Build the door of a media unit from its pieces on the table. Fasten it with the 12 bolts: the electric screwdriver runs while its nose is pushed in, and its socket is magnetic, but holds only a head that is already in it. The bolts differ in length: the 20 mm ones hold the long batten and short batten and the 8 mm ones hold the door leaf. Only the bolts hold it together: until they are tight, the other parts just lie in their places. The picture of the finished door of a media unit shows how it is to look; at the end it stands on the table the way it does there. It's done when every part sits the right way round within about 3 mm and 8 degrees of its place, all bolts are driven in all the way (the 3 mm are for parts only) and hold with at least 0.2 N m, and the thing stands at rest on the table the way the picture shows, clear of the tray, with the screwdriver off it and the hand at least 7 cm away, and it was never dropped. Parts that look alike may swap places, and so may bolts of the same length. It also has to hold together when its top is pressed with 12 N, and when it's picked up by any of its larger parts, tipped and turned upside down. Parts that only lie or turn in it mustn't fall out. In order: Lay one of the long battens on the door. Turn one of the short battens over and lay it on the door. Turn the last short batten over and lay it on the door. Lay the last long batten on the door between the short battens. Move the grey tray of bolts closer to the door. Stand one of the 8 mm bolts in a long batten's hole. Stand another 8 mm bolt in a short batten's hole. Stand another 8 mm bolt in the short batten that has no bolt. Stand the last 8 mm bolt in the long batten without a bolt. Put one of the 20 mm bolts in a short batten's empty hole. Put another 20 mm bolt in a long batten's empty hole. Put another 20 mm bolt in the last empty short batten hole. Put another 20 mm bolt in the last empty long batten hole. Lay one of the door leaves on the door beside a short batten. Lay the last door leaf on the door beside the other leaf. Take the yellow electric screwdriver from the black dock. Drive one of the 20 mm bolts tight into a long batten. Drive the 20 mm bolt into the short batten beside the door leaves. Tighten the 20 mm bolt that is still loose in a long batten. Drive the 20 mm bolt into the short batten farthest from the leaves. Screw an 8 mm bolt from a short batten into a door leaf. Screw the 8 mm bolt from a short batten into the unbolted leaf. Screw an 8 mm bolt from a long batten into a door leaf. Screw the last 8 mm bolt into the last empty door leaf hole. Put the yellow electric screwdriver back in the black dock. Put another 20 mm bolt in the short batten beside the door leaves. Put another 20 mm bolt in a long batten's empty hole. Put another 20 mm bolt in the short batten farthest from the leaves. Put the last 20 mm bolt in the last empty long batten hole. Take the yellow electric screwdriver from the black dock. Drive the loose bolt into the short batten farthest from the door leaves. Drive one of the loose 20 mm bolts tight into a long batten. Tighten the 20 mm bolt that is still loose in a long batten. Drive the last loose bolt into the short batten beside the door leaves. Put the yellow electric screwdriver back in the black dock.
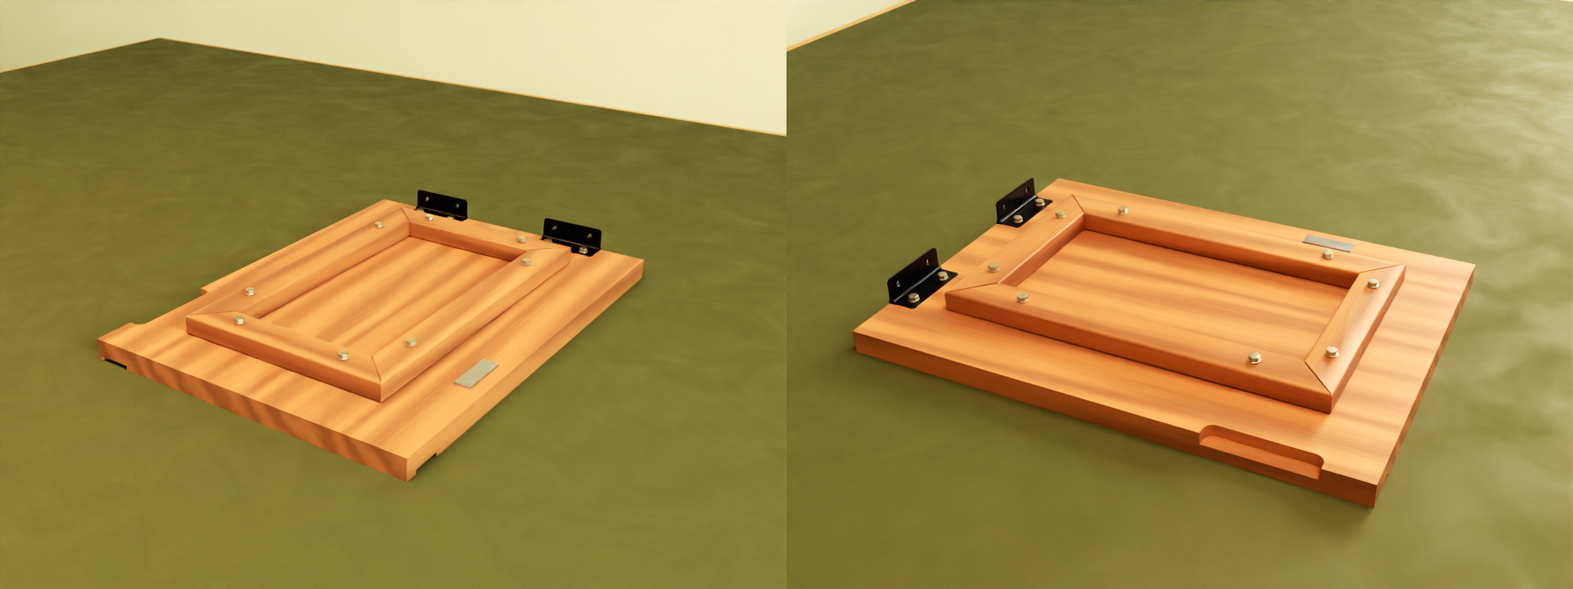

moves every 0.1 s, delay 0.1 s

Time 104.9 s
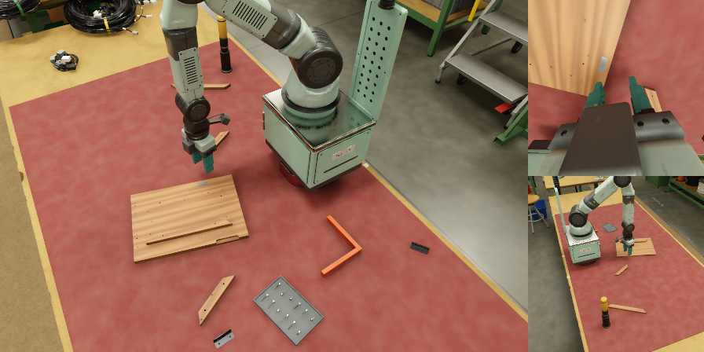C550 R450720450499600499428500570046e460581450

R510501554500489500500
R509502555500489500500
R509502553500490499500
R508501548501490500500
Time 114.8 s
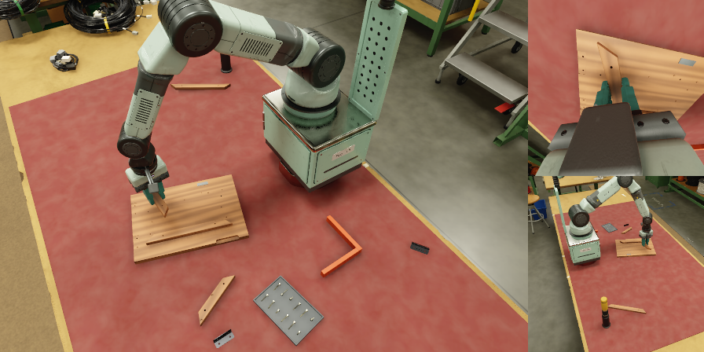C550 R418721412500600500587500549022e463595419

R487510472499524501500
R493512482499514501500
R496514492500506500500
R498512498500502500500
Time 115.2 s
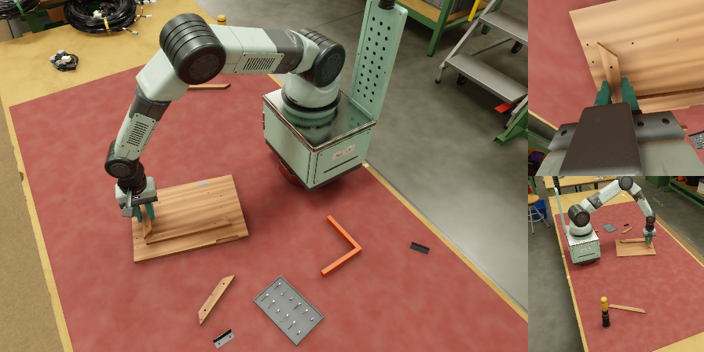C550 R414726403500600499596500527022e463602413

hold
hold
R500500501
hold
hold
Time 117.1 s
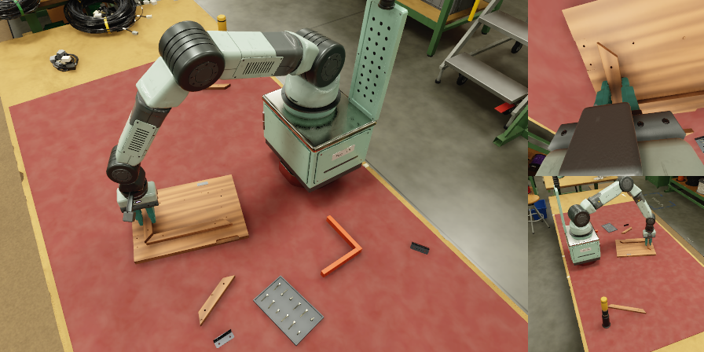C550 R414729403500600500597500525022e462605412

R500504500
R500503500
R501503501
hold
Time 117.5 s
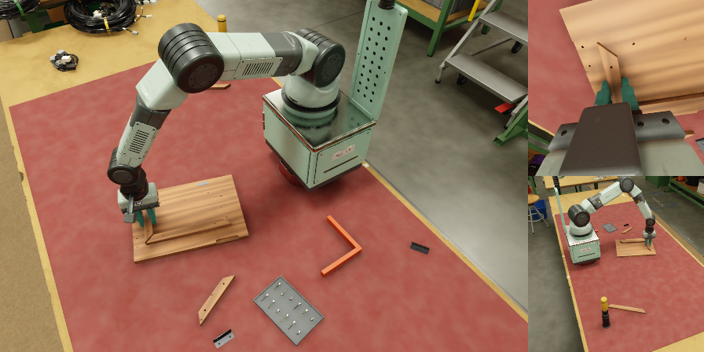C550 R414730403500600500597500525022e462606412

R501503502
hold
R502503501
R502503500
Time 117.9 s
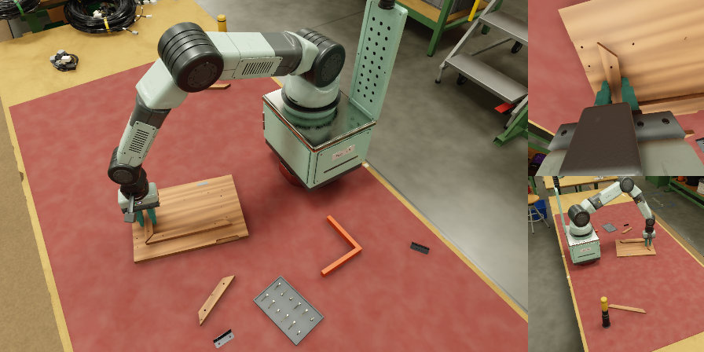C550 R414730403500600499597501525022e462605412

R501503499
hold
R499502500
R499502501500500500500
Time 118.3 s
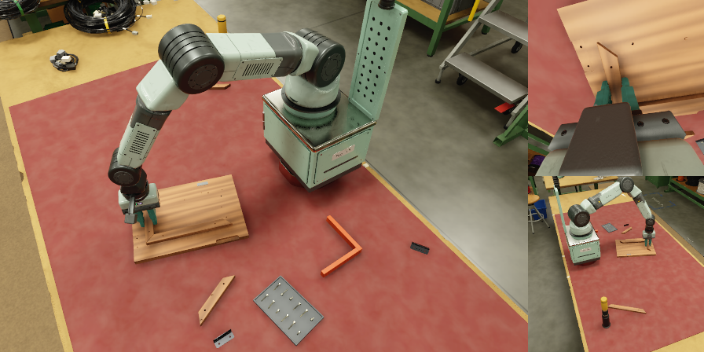C550 R415730403500600500597500526022e462606411

R500503501
hold
hold
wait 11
R500503501500500500514
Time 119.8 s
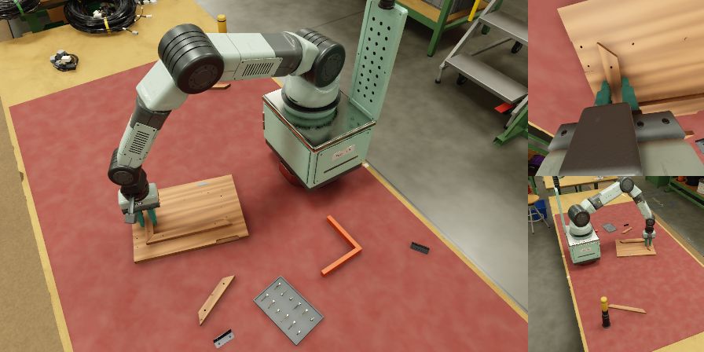C550 R415730403500600500597500526022e462606411

R500503501500500500512
hold
hold
R500500500
R500495499
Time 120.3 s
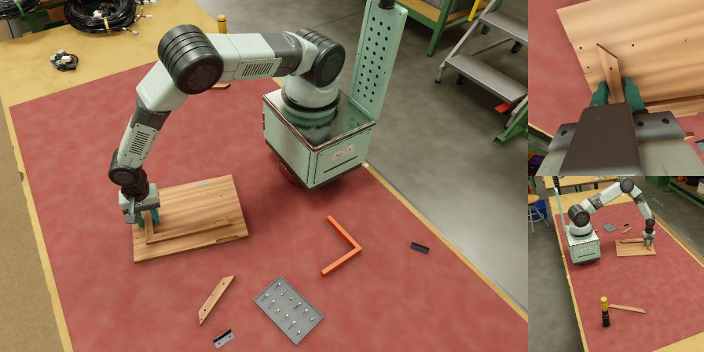C550 R415731404500600500597500526034e462606412

R501488499500500500507
R502480494
R503477489500500500511
R503477487
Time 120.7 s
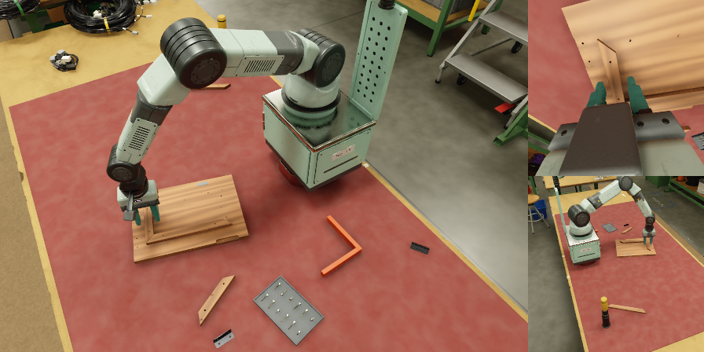C550 R416724401500600500597500526046e465601411

R503481489
R502487492
hold
hold
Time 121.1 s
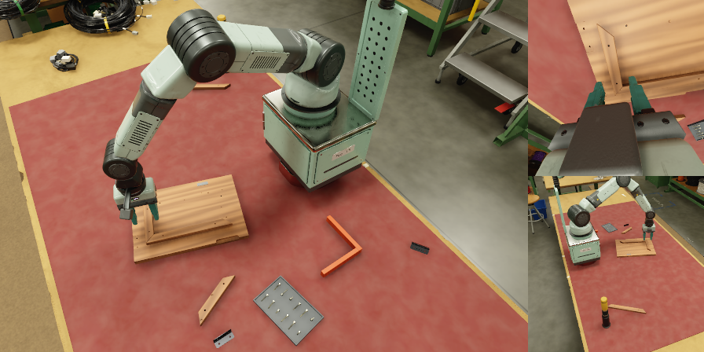C550 R416718398500600500597500526046e468598410

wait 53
R501499499500499500500
R506498494500492500500
R512497488500484500500
R519495482500475500500
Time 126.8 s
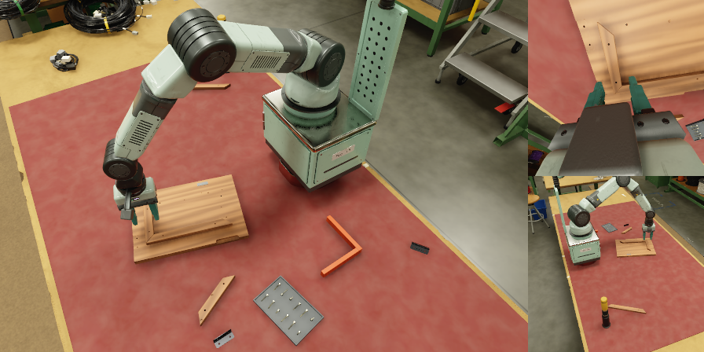C550 R418718396500600500594500533046e469597409

R525494478500468500500
R527494476500465500500
R528495476500464500500
R529496476500463500500
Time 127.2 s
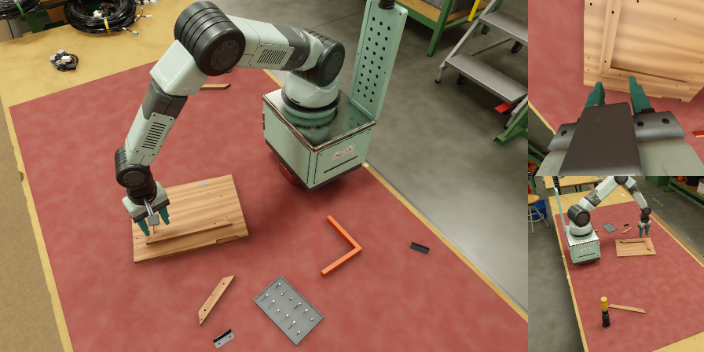C550 R428716387500600500570500571046e475592408

R530497476500463500500
R528499475500463500500
R526500476500464500500
R527501475500464500500
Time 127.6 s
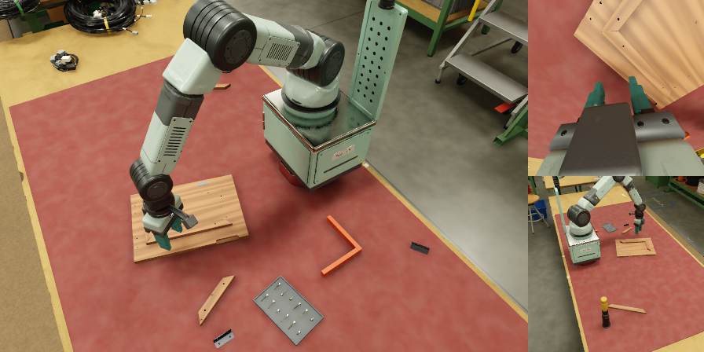C550 R440715377499600500524500597046e479590406

R527502475500464500500
R528504475500463500500
R527505475500463500500
R527505475500464500500
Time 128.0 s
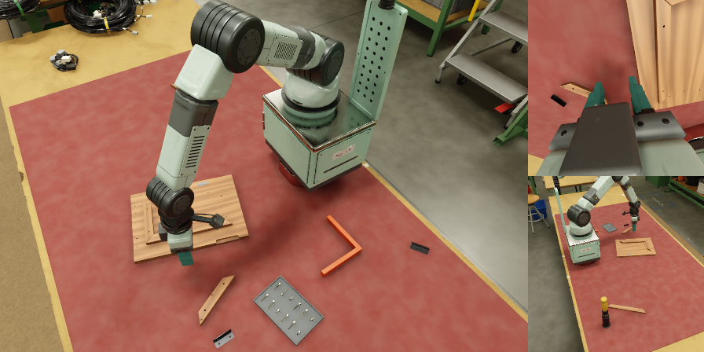C550 R451716367499600500471500596046e482591403

R528506474500464499500
R527507476500466499500
R525507477500468500500
R521506481500474500500
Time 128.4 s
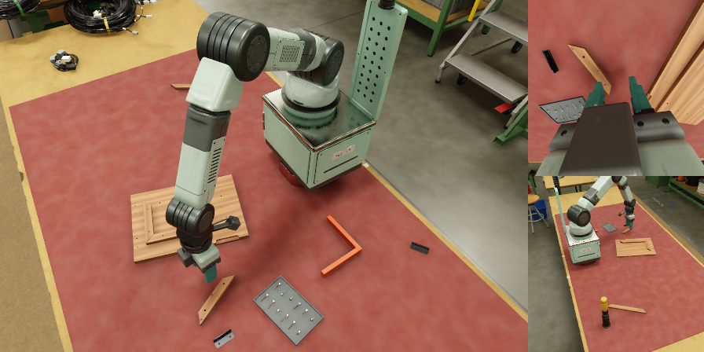C550 R463719357500600500428500569046e485594398

R515505487500482500500
R507503494500491500500
hold
R500500500
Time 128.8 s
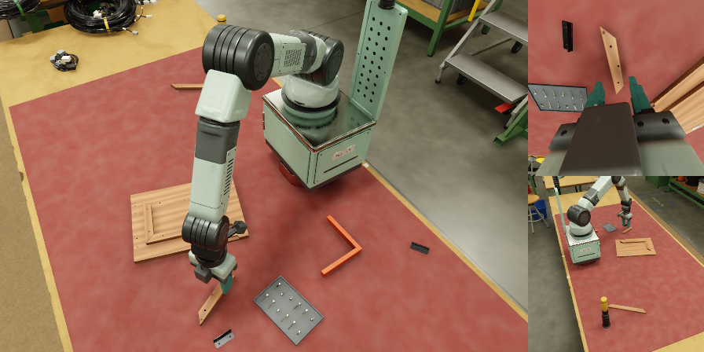C550 R468720352500600500414500551046e486596397

hold
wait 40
R498504498500500500491
R494513493
R493520491500500500488
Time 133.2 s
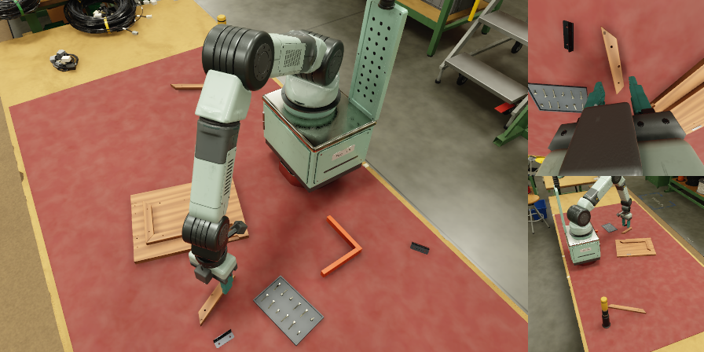C550 R468721352500600500414500551046e486596396

R495521493
R497518495
R498515498
R499512500
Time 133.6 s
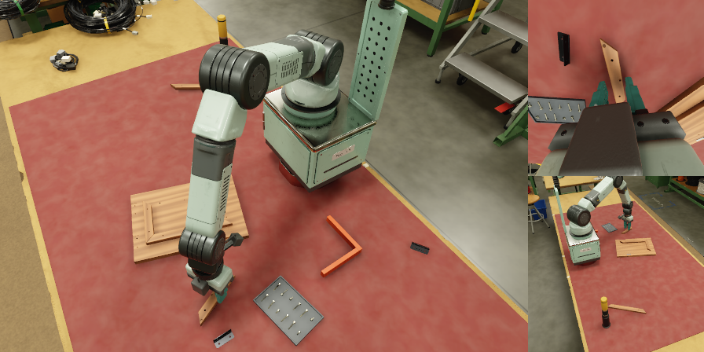C550 R465729349500600500414500551034e484605393

R500510500
R501506500
R501503500
hold
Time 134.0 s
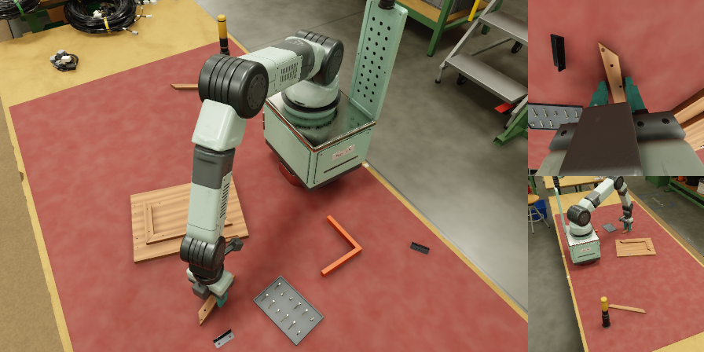C550 R465733349500600500414500551034e483607392

R500500500500500500466
hold
hold
hold
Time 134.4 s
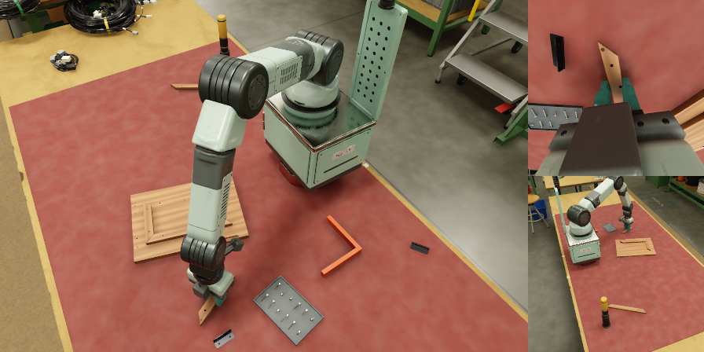C550 R465733349500600500414500551022e483607392

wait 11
R500499500
R500490501
R500479502500501500500
R502473505500503501500
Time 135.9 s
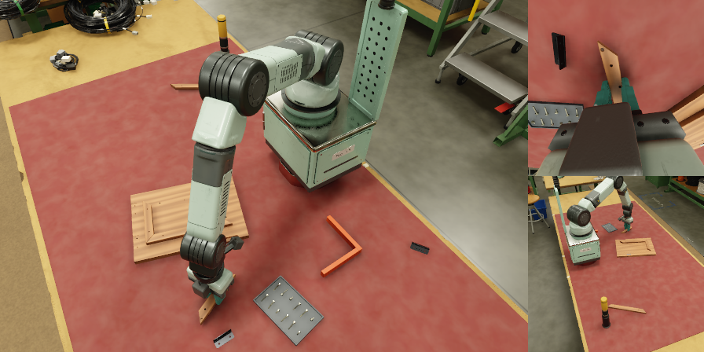C550 R465729349500600500414500551022e484604393

R506473511501506502500
R512478522503511504500
R517484532505517505500
R522489540506521506500
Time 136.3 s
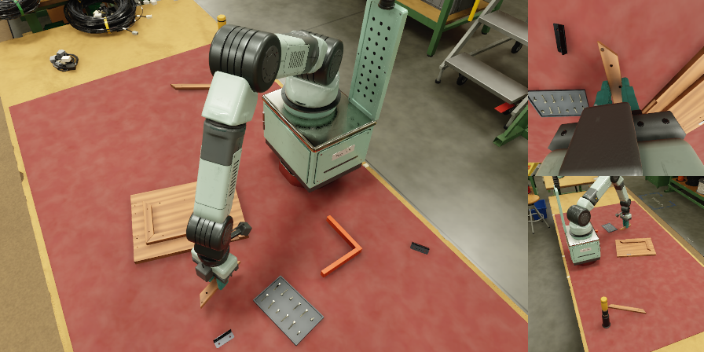C550 R469720355496600502421495561022e489595395

R523492546507523506500
R523497546507523505500
R525501546508524505500
R526506544509523504500
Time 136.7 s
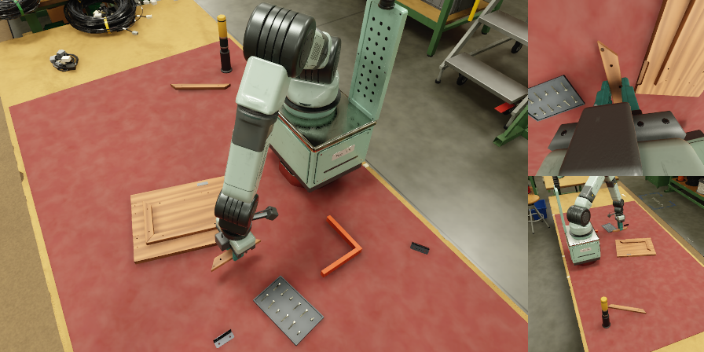C550 R480718376490598515450482584022e507586394

R526509542508521504500
R522509534507517503500
R516506523505512501500
R509504513503507500500
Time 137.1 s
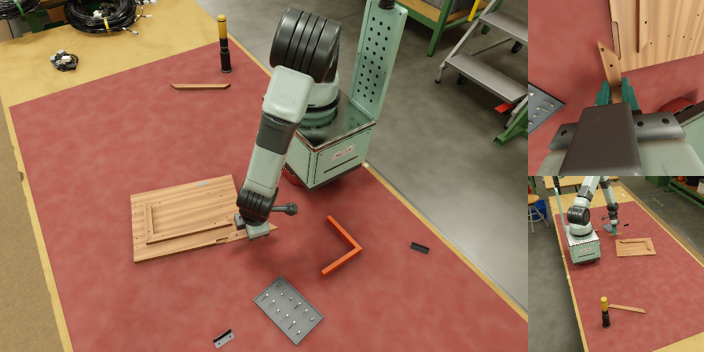C550 R488721390491596526472472592022e514587391

R503501504
hold
R500500500500500500500
hold
R500500500
hold
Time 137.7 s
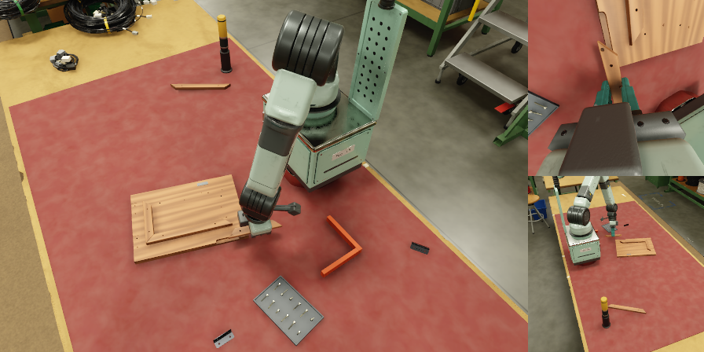C550 R490722392492596528475471592022e515588391

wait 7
R501502500508500502500
R501505500518500504500
R501507500526500507500
R500508501530500508500
